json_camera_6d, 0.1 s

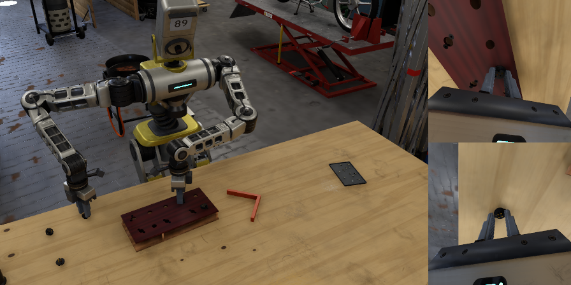R -465 248 1456, 0 84 55, 82 32 -48, 23. L -122 201 1471, -1 84 54, 1 -54 84, 21. Base. Camera 1794, 0 -84 -55
{"right": {"position": [-0.465, 0.248, 1.456], "rotation": [0.574, -0.446, 0.687, 0.819, 0.316, -0.479], "gripper": 0.023}, "left": {"position": [-0.122, 0.201, 1.471], "rotation": [-1.000, -0.008, 0.001, 0.005, -0.544, 0.839], "gripper": 0.021}, "base": [0.000, 0.000, 0.000]}

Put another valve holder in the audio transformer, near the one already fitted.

{"right": {"position": [-0.465, 0.251, 1.458], "rotation": [0.573, -0.446, 0.688, 0.820, 0.315, -0.478], "gripper": 0.023}, "left": {"position": [-0.122, 0.201, 1.471], "rotation": [-1.000, -0.008, 0.001, 0.005, -0.543, 0.839], "gripper": 0.015}, "base": [0.000, 0.000, 0.000]}
